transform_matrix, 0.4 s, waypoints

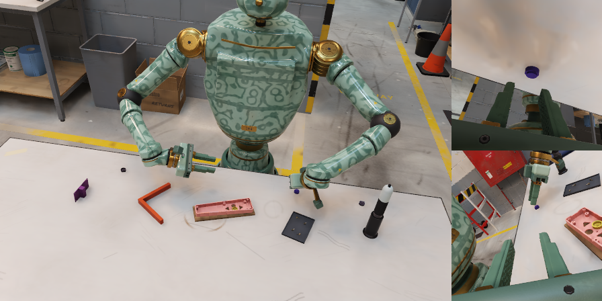R 382 -102 875, -22 95 -23, 94 15 -31, 35. L 333 210 800, -62 -17 -76, 26 -96 0, 34. Base. Camera 1409 75 1739, -79 -10 -61, -16 99 5
right matrix: 0.259 0.940 -0.222 0.382 0.280 0.147 0.949 -0.102 0.924 -0.308 -0.225 0.875; gripper: 0.035
left matrix: 0.735 0.264 -0.624 0.333 0.203 -0.965 -0.169 0.210 -0.647 -0.003 -0.763 0.800; gripper: 0.034
base: 0.000 0.000 0.000

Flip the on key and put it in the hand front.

right matrix: 0.259 0.940 -0.222 0.382 0.278 0.147 0.949 -0.102 0.925 -0.307 -0.224 0.875
left matrix: 0.741 0.264 -0.618 0.335 0.198 -0.964 -0.175 0.208 -0.642 0.007 -0.767 0.777
